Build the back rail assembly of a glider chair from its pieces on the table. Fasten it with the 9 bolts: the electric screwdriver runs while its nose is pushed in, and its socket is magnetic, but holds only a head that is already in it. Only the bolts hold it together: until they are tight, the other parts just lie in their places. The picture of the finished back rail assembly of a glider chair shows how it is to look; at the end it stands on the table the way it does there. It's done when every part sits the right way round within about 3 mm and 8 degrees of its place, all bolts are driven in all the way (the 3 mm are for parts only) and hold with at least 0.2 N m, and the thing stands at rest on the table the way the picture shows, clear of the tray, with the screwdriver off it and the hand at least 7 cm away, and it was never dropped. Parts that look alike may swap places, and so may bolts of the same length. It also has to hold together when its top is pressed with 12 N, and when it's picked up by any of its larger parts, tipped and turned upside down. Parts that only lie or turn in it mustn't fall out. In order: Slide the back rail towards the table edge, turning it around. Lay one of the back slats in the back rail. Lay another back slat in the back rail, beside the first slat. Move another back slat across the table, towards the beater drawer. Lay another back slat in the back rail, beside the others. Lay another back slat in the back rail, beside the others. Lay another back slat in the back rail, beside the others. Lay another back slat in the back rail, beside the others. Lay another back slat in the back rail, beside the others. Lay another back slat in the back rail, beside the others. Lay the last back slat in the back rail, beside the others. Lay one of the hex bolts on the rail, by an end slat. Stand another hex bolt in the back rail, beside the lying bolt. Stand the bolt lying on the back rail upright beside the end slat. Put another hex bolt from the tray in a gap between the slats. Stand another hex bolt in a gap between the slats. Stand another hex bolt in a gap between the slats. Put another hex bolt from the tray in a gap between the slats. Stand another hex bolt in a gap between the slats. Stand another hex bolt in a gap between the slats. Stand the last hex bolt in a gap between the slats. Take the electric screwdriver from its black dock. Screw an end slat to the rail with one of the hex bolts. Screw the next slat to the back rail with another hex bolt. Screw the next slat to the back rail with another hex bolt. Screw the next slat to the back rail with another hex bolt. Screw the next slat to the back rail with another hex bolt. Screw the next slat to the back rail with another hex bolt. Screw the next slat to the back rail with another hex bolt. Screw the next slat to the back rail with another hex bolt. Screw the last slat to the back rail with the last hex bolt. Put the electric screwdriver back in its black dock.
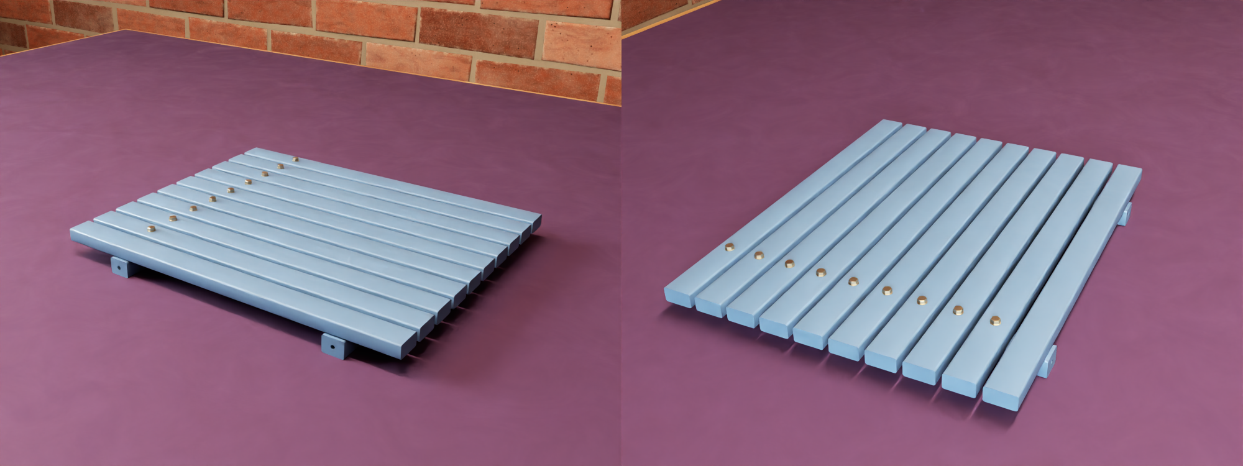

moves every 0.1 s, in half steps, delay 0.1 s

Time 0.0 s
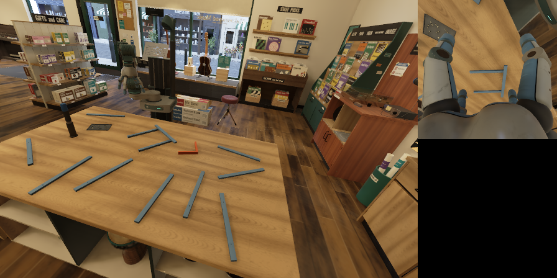C530 R365600575500600500599500489161t500407658i593500658m500593658r407500658e343543641

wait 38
R500498500
R500488500e500488500
R500472500e500472500
R500456500e500456500
R500448500e500448500
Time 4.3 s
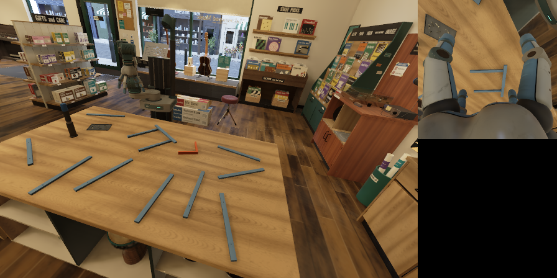C530 R365597575500600500599500489161t500407658i593500658m500593658r407500658e343541641

R500448500e499446498
R500456500e499452498
R500472500
Re497486499
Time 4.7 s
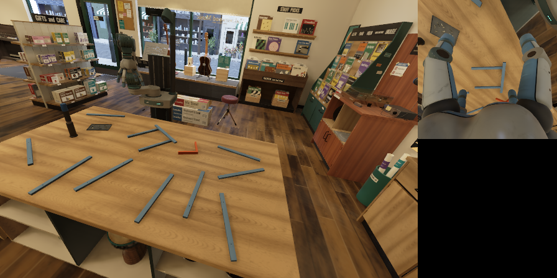C530 R365587575500600500599500489161t500407658i593500658m500593658r407500658e343531642

hold
hold
hold
hold
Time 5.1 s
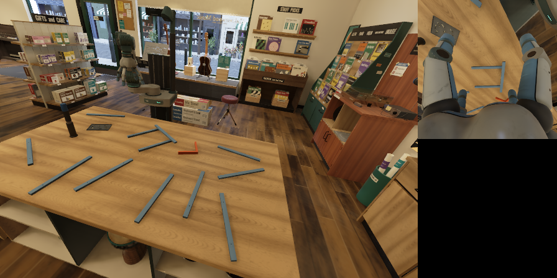C530 R365585575500600500599500489161t500407658i593500658m500593658r407500658e343529641

hold
hold
E512496
E537486
E565476
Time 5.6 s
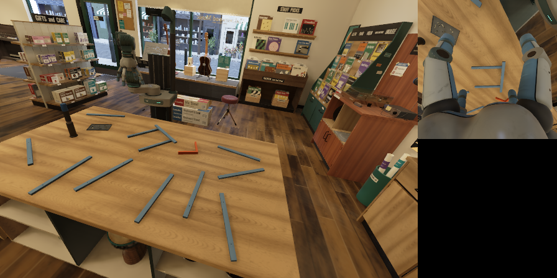C530 R365585575500600500599500489161t500407658i593500658m500593658r407500658e343529641

E580471
E573474
E548483
hold
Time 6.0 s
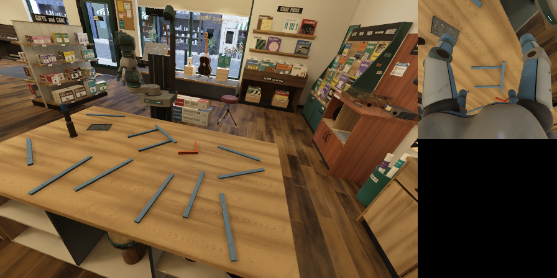C530 R365585575500600500599500489161t500407658i593500658m500593658r407500658e343529641

hold
hold
hold
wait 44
R504502497500498500500t500508500i492500500m500492500r508500500
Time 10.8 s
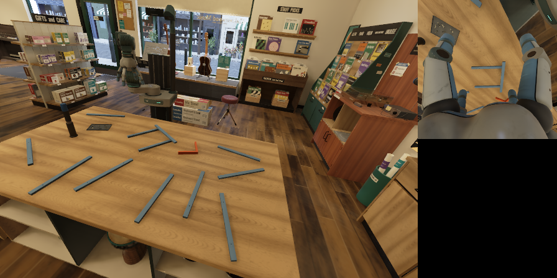C530 R365585575500600500599500489161t500407658i593500658m500593658r407500658e343529641

R513508493500492500500t500512500i488500500m500488500r512500500e493510485
R530518488500482500500t500511500i489500500m500489500r511500500
R552534484500468500500t500511499i490500499m500490499r510500499
R572548474500458500500t500511500i489500500m500489500r511500500
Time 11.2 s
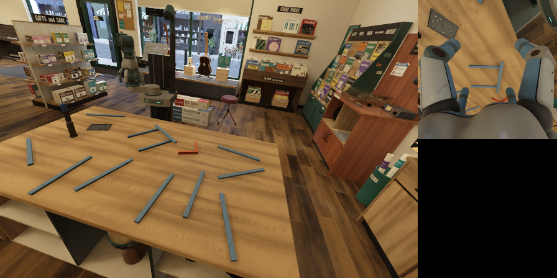C530 R369588573500600500600500499143t500419658i581500658m500581658r419500658e343531638

R579556468500454498500t500511500i489500500m500489500r511500500
R581558466498452498500t500512500i489500500m500489500r511500500
R583560466498450498500t500511500i489500500m500489500r511500500
R586560469500448498500t500511500i489500500m500489500r511500500
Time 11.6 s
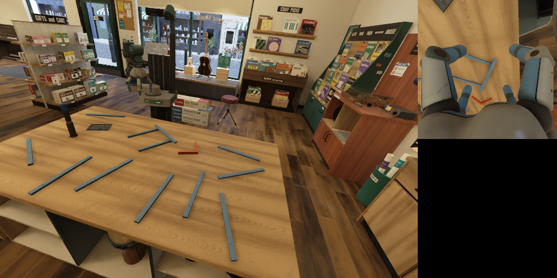C530 R388601565499600500593500537112t500436658i567500658m500567658r433500658e353545623

R584558470500450498500t500512500i489500500m500489500r511500500
R582558470500450498500t500512500i489500500m500489500r511500500
R584556472498450498500t500512500i488500500m500488500r512500500
R585556467498450500500t500512500i488500500m500488500r512500500
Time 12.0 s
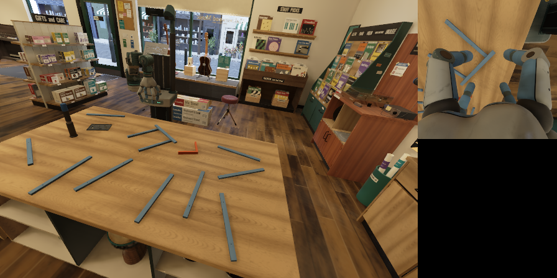C530 R406614559500600500572500569084t500451658i554500658m500553658r446500658e363557611

R585556465498450500500t500512500i488500500m500488500r512500500
R583558466500450498500t500513500i487500500m500487500r513500500
R581558468500452498500t500506500i487500500m500487500r513500500
R582554470498452498500i498500499m500498499r502500499
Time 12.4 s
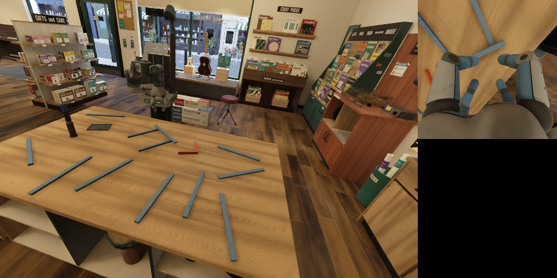C530 R424626552500600501542499591054t500466658i538500658m500538658r462500658e376569598

R582550470498452498500t500508498i489500497m500489497r511500497
R572544472498458500500t500515495i481500493m500481493r519500493
R553534478498470500500t500516494i477500491m500477491r523500491
R532520486498482498500t500494502i503500502m500503502r497500502
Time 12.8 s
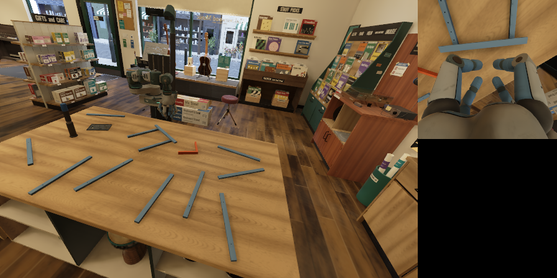C530 R438635547500600501515499599030t500476654i525500654m500525654r475500654e386577590

R513506493498492498500
hold
hold
hold
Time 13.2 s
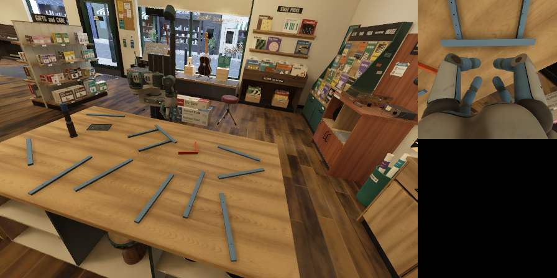C530 R441637546500600500509500600045t500468658i531500657m500531657r469500657e390580588

hold
hold
R500500500
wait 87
R504498499502500500500
R510496498504500497500
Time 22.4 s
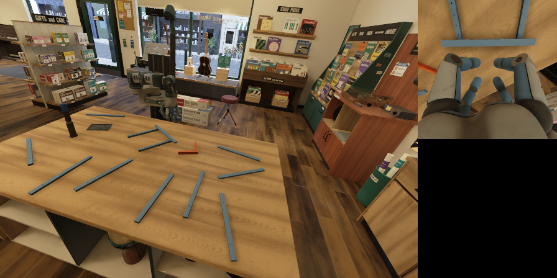C530 R441637546500600500510500600046t500467658i532500657m500532657r468500657e390581588

R517494495506500497500
R521494494507500495500e511466494
R527492493509500494500
R527490493507500493500e516448497
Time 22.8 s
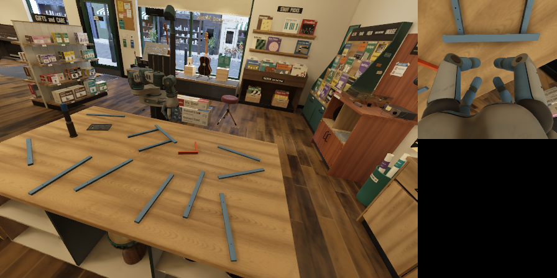C530 R445636545503600505509494599046t500467658i532500657m500532657r468500657e392576586

R527490493507502493500e515442503
R519492494e518440507
R515496493501502496500e518442511
R509498494497502496500e517440515
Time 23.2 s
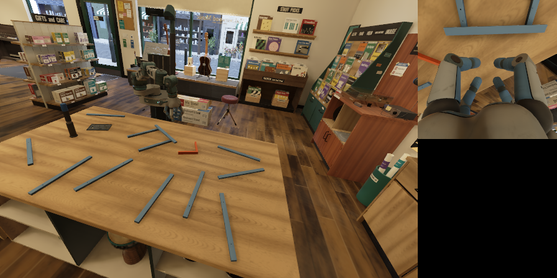C530 R451634543508599510510489599046t500467658i532500657m500532657r468500657e397560586

R498504498496502499500e516444521
R488502500492500502500e515444526
R481506506493500505500e514452528
R475506507491500508500e514454530
